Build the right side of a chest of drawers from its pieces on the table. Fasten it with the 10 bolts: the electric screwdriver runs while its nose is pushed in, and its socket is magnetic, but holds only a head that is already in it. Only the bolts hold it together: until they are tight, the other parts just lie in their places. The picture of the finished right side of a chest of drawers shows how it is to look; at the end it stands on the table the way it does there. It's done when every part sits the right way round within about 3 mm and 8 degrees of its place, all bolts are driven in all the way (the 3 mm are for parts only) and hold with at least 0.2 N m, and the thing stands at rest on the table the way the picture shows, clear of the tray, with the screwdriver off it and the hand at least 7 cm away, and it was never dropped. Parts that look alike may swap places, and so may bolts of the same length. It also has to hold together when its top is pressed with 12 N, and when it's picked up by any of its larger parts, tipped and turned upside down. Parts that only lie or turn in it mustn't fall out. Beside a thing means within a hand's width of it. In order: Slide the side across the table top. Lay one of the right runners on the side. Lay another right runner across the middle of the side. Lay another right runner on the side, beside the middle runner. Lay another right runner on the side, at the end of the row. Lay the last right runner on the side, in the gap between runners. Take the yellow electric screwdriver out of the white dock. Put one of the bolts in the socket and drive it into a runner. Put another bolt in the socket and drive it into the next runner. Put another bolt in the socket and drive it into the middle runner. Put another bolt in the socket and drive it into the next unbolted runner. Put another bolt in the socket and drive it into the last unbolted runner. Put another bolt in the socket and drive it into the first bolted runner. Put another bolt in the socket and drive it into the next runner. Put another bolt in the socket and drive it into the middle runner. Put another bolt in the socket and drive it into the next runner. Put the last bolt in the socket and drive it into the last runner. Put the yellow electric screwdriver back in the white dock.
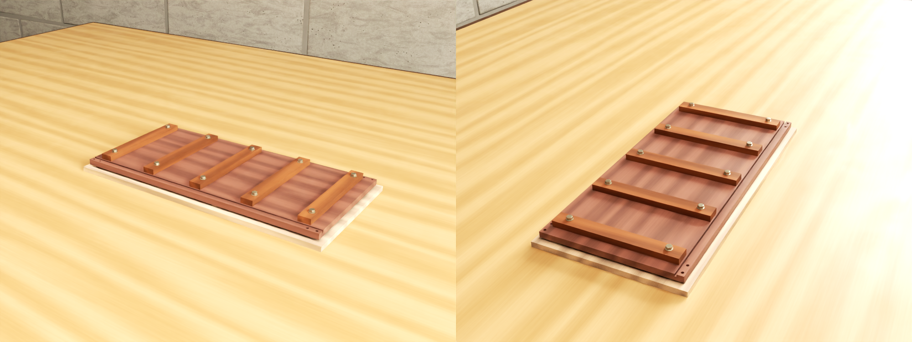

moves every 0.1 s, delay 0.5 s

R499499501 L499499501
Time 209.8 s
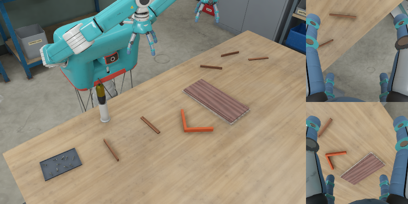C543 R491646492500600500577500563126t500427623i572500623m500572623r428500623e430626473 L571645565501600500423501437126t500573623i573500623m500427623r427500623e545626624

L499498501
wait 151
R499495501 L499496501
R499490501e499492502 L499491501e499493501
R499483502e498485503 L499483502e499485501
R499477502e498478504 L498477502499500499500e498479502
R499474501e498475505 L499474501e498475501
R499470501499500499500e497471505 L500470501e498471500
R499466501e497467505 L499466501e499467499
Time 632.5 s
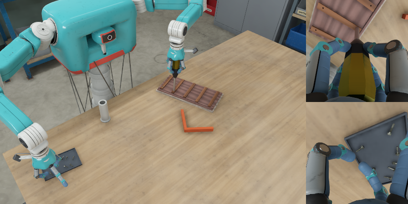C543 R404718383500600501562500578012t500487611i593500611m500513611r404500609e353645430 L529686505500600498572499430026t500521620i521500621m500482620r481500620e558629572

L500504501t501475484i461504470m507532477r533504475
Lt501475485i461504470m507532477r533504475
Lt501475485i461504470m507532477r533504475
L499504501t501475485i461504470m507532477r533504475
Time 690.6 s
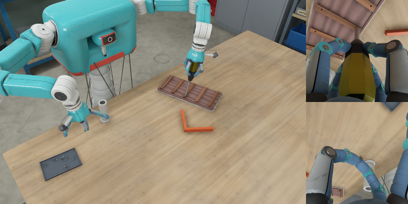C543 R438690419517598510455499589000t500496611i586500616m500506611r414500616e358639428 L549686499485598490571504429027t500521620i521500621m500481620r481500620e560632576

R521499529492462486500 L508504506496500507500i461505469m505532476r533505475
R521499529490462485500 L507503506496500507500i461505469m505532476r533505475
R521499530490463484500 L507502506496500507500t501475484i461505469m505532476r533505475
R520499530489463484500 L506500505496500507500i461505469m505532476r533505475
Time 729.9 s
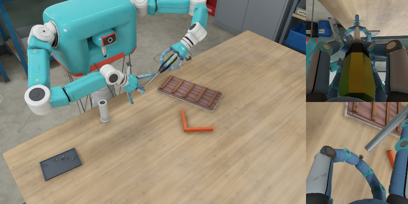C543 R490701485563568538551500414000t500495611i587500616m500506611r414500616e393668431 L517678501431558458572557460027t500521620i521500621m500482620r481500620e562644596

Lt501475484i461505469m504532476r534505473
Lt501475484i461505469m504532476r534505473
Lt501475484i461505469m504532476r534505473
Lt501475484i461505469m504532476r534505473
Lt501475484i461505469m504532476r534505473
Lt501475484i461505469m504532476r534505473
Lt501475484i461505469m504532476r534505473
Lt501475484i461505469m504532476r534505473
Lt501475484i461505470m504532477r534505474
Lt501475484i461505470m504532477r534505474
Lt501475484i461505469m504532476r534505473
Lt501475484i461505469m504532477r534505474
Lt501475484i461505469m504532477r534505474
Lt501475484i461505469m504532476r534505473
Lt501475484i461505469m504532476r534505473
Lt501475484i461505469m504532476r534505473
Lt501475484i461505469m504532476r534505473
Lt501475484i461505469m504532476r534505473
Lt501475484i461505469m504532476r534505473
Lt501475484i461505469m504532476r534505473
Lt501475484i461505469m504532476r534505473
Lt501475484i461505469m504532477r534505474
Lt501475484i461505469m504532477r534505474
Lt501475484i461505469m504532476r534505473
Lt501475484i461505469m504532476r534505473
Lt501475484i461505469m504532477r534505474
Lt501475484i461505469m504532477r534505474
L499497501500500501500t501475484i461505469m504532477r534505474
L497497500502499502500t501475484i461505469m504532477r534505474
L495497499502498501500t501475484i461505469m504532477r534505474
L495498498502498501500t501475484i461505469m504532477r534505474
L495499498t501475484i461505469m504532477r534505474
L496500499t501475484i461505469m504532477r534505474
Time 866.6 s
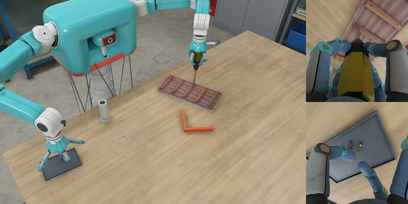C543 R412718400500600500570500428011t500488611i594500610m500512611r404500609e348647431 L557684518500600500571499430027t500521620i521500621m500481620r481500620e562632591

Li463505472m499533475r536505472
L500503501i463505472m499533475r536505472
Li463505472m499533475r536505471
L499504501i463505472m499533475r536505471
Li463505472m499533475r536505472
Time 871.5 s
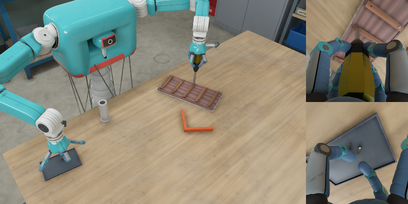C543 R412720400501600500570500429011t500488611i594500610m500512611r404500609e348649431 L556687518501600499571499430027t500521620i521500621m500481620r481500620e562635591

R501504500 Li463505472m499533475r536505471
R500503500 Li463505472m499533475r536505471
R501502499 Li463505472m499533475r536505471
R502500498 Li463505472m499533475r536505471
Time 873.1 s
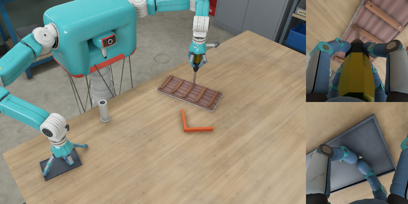C543 R414725400501600500571500429003t500491610i594500610m500508610r404500608e351652430 L556687518501600499571499430027t500521620i521500621m500481620r481500620e562635591

R500499501t500503498i497500503m500494497r505500504 Li463505472m499533475r536505471
R500496501i498500502m500495498r505500504 Li463505472m499533475r536505471
R500493500t500503499r505500504 Li463505472m499533475r536505471
R500490500m500496498r505500504 Li463505472m499533475r536505471
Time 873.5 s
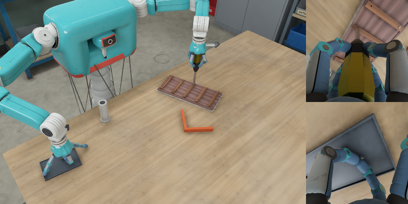C543 R414725400501600500571499429000t500495611i594500611m500506612r404500609e351652430 L556687518501600499571499430027t500521620i521500621m500481620r481500620e562635591

R500488500r506500504 Li463505472m499533475r536505471
R500487500i501500499r504500503 Li463505472m499533475r536505471
R500489500 Li463505472m499533475r536505471
R500491500i502500498 Li463505472m499533475r536505471
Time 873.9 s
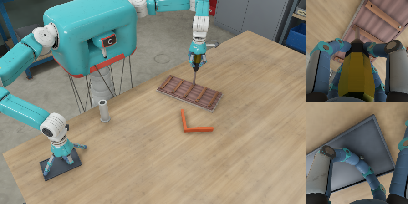C543 R414725400500600500571500429000t500494611i590500614m500505611r408500612e351652430 L556687518501600499571499430027t500521620i521500621m500481620r481500620e562635591

R500494500r500500499 Li463505472m499533475r536505471
Rr499500499 Li463505472m499533475r536505471
Ri504500497r499500499 Li463505472m499533475r536505471
Li463505472m499533475r536505471
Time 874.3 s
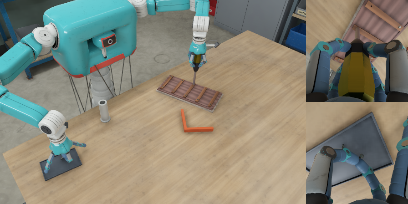C543 R414721400501600500571500429000t500495611i588500616m500505611r413500616e350650430 L557687518501600499571499430027t500521620i521500621m500481620r481500620e562635591

Li463505472m499533475r536505471
Li463505472m499533475r536505471
Li463505472m499533475r536505471
R500498501 Li463505472m499533475r536505471
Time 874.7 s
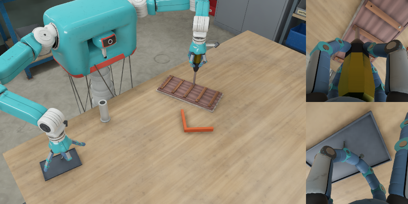C543 R414719399501600500571500429000t500495611i586500617m500505611r415500617e350649430 L556687518501600499571499430027t500521620i521500621m500481620r481500620e562635591

Li463505472m499533475r536505471
Li463505472m499533475r536505471
Li463505472m499533475r536505471
Li463505472m499533475r536505471
Li463505472m499533475r536505471
Li463505472m499533475r536505471
Li463505472m499533475r536505471
Li463505472m499533475r536505471
Li463505472m499533475r536505472
R501497500 L500504501i463505472m499533475r536505472
R501495500 Li463505472m499533475r536505471
R501489501 L500502501i463505472m499533475r536505471
R501481502 L500500502i463505472m499533475r536505471
R503473505 L501499502500500502500i463505472m499533475r536505471
R507467509501501498500 L502499503499500503500i463505472m499533475r536505471
R513465515503501496500 L504500504498500504500i463505472m499533475r536505471
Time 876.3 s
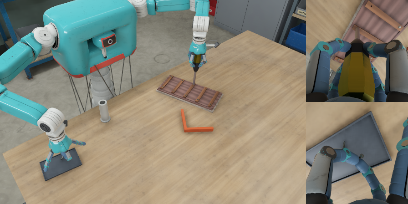C543 R414718400501600500571500429000t500495611i588500615m500505611r414500616e350649430 L557687518501600499571499430027t500521620i521500621m500481620r481500620e562635591

R519465522504502495500 L506500505497500506500i463505472m499533475r536505471
R523466527504502494500 L508500506496500507500i463505472m499533475r536505471
R526468530504502493500 L510501507496500508500i463505472m499533475r536505471
R526469531505503493500 L510502507496500508500i463505472m499533475r536505471
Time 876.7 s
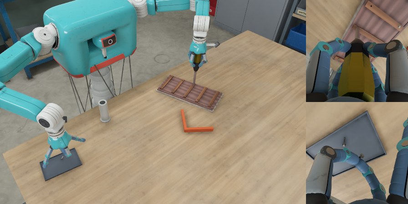C543 R415712400501600500571500430000t500495611i588500615m500505611r414500616e349646431 L557686518500600499571499430027t500521620i521500621m500481620r481500620e562635591

R526469530505503493500 L509502507495500509500i463505472m499533475r536505471
R526470530505502493500i502500498 L509503508495500509500i463505472m499533475r536505471
R527471530505502493500 L510503508495500508500i463505472m499533475r536505471
R528476531505503493500e514495496 L510503507495500508500i463505472m499533475r536505471
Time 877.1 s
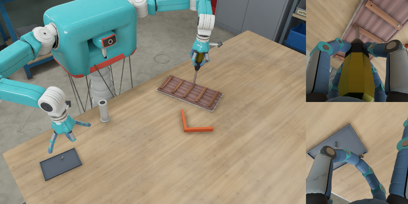C543 R423697409508600505569498428000t500495611i588500615m500505611r414500616e350642431 L559686519492600495571502430027t500521620i521500621m500481620r481500620e562636595

R530482532506503492500t500502499 L510504506495500509500i463505472m499533475r536505471
R531488534506502492500 L509504506496500509500i463505472m499533475r536505471
R532494535506502492500 L508504506496500508500i463505472m499533475r536505471
R531497536506503492500m500496497 L507501505495500508500i463505472m499533475r536505472
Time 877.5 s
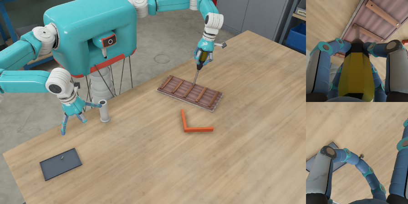C543 R433686420517598510566496425000t500495611i588500615m500505611r414500616e353639429 L563686522481598489571505430027t500521620i521500621m500481620r481500620e562638600

R530499536507503492500 L506497505495500507500i463505472m499533475r536505472
R530499537507503491500 L505492505496500506500i463505472m499533475r536505471
R530499538507503491500e523508497 L504486504498500504500i463505472m499533475r536505471
R530498538506502492500 L500483502499500503500i463505472m499533475r536505471
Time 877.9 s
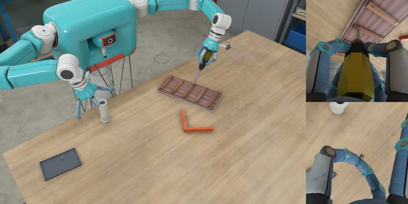C543 R447677436529594518562495422000t500495611i587500616m500505612r414500616e360639427 L567688524468593481570510429027t500521620i521500621m500481620r481500620e562639603

R531498538506502492500 L494482498499498503500i463505472m499533475r536505471
R531498536507503491500 L487483494499496505500i463505472m499533475r536505471
R530501536507503492500 L478489492500494507500i463505472m499533475r536505471
R528507533506502493500 L473494490501492509500i463505472m499533475r536505471
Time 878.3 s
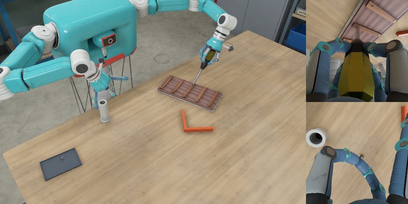C543 R461677451541588525558496419000t500495611i587500616m500505612r414500616e369644425 L570688526459588475569512429027t500521620i521500621m500481620r481500620e562641605

R526514529505501494500 L470497488501491511500i463505472m499533475r536505471e500500501
R520524523505501495500 L468496487501491512500i463505472m499533475r536505471
R514535518504501496500 L466496486501491512500i463505472m499533475r536505471
R509539513502501497500 L466497487502491513500i463505472m499533475r536505471
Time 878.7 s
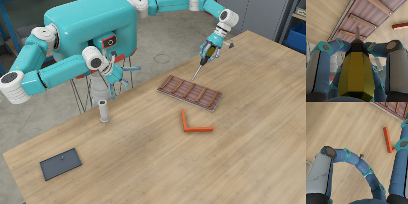C543 R475677467552579531555497416000t500495611i587500616m500505612r414500616e381648425 L568682525455585473570515431027t500521620i521500621m500481620r481500620e562641606

R507534510501501497500 L466497487502491513500i463505472m499533475r536505471
R505525507501501498500 L466498487502492513500i463505472m499533475r536505471
R502515505 L466498487502492513500i463505472m499533475r536505471
R501506503 L468497487502493512500i463505472m499533475r536505471
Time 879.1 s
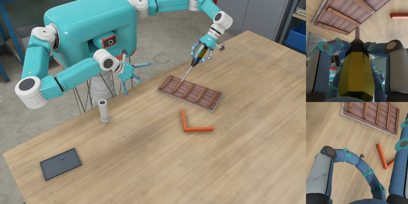C543 R487683480559572536553499415000t500495611i587500616m500505612r414500616e392657427 L555680520446578468575527440027t500521620i521500621m500481620r481500620e562641606

L469496487502494510500i463505472m499533475r536505471
R499499501 L472495488502496507500i463505472m499533475r536505471
L476494488501498504500i463505472m499533475r536505471
L479494489500499502500i463505472m499533475r536505471
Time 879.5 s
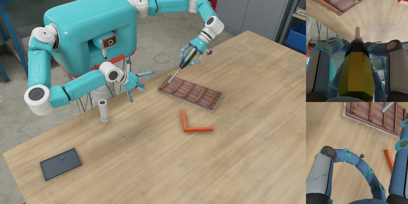C543 R490697484562569537552500414000t500495611i587500616m500505612r414500616e394668430 L543680514438569463576541450027t500521620i521500621m500482620r481500620e562644605

L482495490i463505472m499533475r536505471
L485496492i463505472m499533475r536505471
L488496495i463505472m499533475r536505471
L491497497i463505472m499533475r536505471
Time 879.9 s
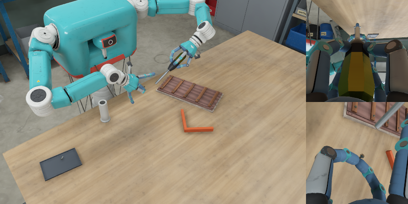C543 R491700485562569537551500414000t500495611i587500616m500505612r414500616e394669430 L527679508431559459572556459027t500521620i521500621m500482620r481500620e562646602

L494497499i463505472m499533475r536505471
L497497500i463505472m499533475r536505471
Li463505472m499533475r536505471
Li463505472m499533475r536505471
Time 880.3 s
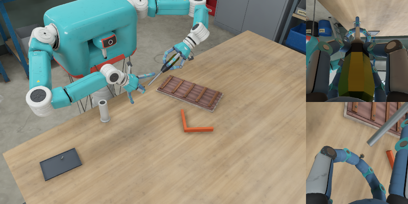C543 R491700485562569537551500414000t500495611i587500616m500505612r414500616e394669430 L520678503430558458571557460027t500521620i521500621m500482620r481500620e562647598

Li463505472m499533475r536505471
Li463505472m499533475r536505471
Li463505472m499533475r536505471
Li463505472m499533475r536505471
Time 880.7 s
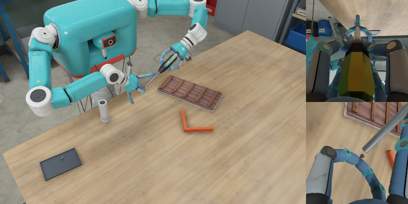C543 R491700485562569537551500414000t500495611i587500616m500505612r414500616e394669430 L517678502430558458571557460027t500521620i521500621m500482620r481500620e562647596

Li463505472m499533475r536505471
Li463505472m499533475r536505471
Rm500496496 Li463505472m499533475r536505471
Li463505472m499533475r536505471
Li463505472m499533475r536505471
Rt500501499 Li463505472m499533475r536505471
Li463505472m499533475r536505471
Li463505472m499533475r536505471
Li463505472m499533475r536505471
Li463505472m499533475r536505471
Li463505472m499533475r536505471
Li463505472m499533475r536505471
Li463505472m499533475r536505471
Li463505472m499533475r536505471
Li463505472m499533475r536505471
Li463505472m499533475r536505471
Li463505472m499533475r536505471
Li463505472m499533475r536505471
Li463505472m499533475r536505471
Li463505472m499533475r536505471
Li463505472m499533475r536505471
Li463505472m499533475r536505471
Li463505472m499533475r536505471
Li463505472m499533475r536505471
Li463505472m499533475r536505471
Li463505472m499533475r536505471
L499497500499501499500i463505472m499533475r536505471
L498495500497503498500i463505472m499533475r536505471
L498495499496503497500i463505472m499533475r536505471
L497497499496502498500i463505472m499533475r536505471
R499497500 L496499499498501499500i463505472m499533475r536505471
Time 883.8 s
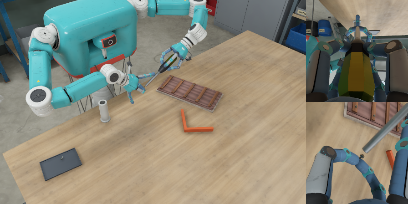C543 R491700485562569537551500414000t500495611i587500616m500506611r414500616e394669430 L517678502430558458571557460027t500521620i521500621m500482620r481500620e562647596

L496500499i463505472m499533475r536505471
L497500499i463505472m499533475r536505471
L497500499500501500500i463505472m499533475r536505471
L497501500497503499500i463505472m499533475r536505471
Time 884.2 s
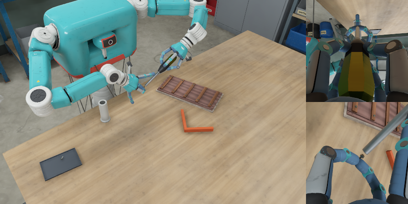C543 R491700485562569537551500414000t500495611i587500616m500506611r414500616e394669430 L517678502430558458571554456027t500521620i521500621m500482620r481500620e562647596

L497500500494505496500i463505472m499533475r536505471
L498499501492506495500i463505472m499533475r536505471
L499498501491507495500i463505471m499533475r536505471
L499498501496504497500i463505472m499533475r536505471
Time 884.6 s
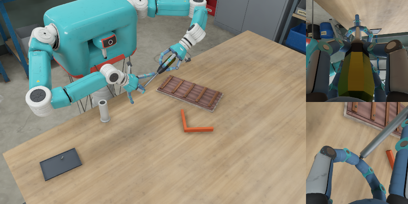C543 R491700485562569537551500414000t500495611i587500616m500506611r414500616e394669430 L515678501430558458571553454027t500521620i521500621m500482620r481500620e562648595

R500498501 L499498501504497502500i463505472m499533475r536505471
L499497500510492506500i463505471m499533475r536505471
L499498501514489508500i463505471m499533475r536505471
L499497501514488508500i463505471m499533475r536505471
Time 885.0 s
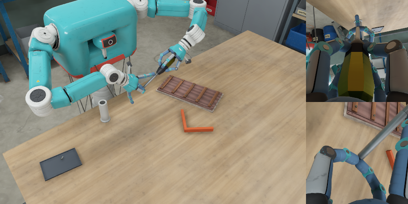C543 R490700485562569537551500414000t500494611i587500616m500506611r414500616e394669430 L515679500430558458570545445027t500521620i521500621m500482620r481500620e562649595

L498497501514488508500i463505471m499533475r536505471
L498497500507494504500i463505471m499533475r536505471
L499498500498502499500i463505471m499533475r536505471
L499498501490509494500i463505471m499533475r536505471
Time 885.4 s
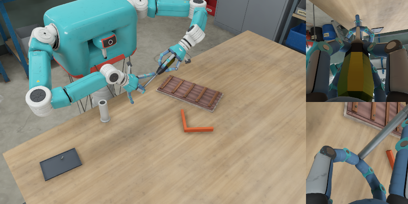C543 R491700485562569537551500414000t500494611i587500616m500506611r414500616e394669430 L515679500430558458571551452027t500521620i521500621m500482620r481500620e562649595

L499499501486512492500i463505471m499533475r536505471
L499498501486511492500i463505471m499533475r536505471
L499498501489509493500i463505471m499533475r536505471
Rm500496498 L499497501493505496500i463505472m499533475r536505471
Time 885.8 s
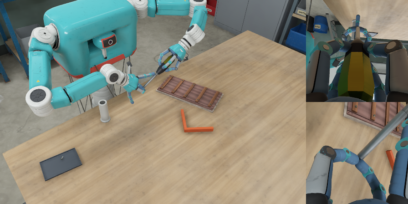C543 R491700485562569537551500414000t500494611i587500616m500506611r414500616e394669430 L515679500430558458571563468027t500521620i521500621m500482620r481500620e563646595

Li463505472m499533475r536505471
Rm500497498 Li463505472m499533475r536505471
Li463505472m499533475r536505471
Rt500503498m500497498 Li463505472m499533475r536505471
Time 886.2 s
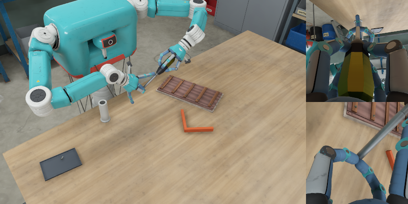C543 R491700485563569537551500414000t500494612i587500616m500505610r414500616e394669430 L515679501430558458571547447027t500521620i521500621m500482620r481500620e562649595

Li463505472m499533475r536505471
Li463505472m499533475r536505471
Li463505472m499533475r536505471
Rm500498499 Li463505472m499533475r536505471
Li463505472m499533475r536505471
Li463505472m499533475r536505471
Li463505472m499533475r536505471
Rt500503497 Li463505472m499533475r536505471
Li463505472m499533475r536505471
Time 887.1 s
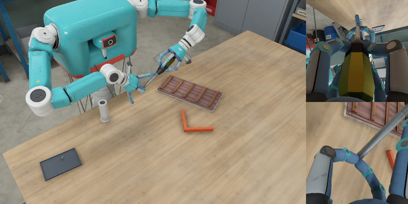C543 R491700485562569537551500414000t500494612i588500616m500505610r414500616e394669430 L515679501430558458570544444027t500521620i521500621m500482620r481500620e562649595

Li463505472m499533475r536505471
L500496501i463505472m499533475r536505471
L502495502i463505472m499533475r536505471
L504493503i463505472m499533475r536505471
L505493504i463505472m499533475r536505471
L505493504i463505472m499533475r536505471
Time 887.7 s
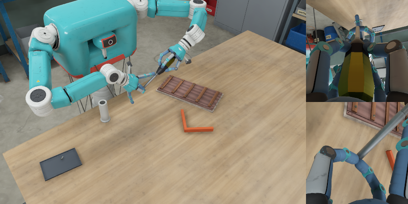C543 R491700485562569537551500414000t500494612i588500616m500505611r414500616e394669430 L515679501430558458570544444027t500521620i521500621m500482620r481500620e562649595

L506493505i463505472m499533475r536505471
L506493505i463505472m499533475r536505471
Rt500501499m500497498 L504495504i463505471m499533475r536505471
Li463505471m499533475r536505471
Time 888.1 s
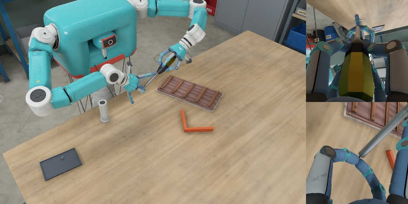C543 R491700485562569537551500414000t500494611i588500615m500506611r414500616e394669430 L515678501430558458570544444027t500521620i521500621m500482620r481500620e562649595

Li463505471m499533475r536505471
Li463505471m499533475r536505471
Li463505471m499533475r536505471
Li463505471m499533475r536505471
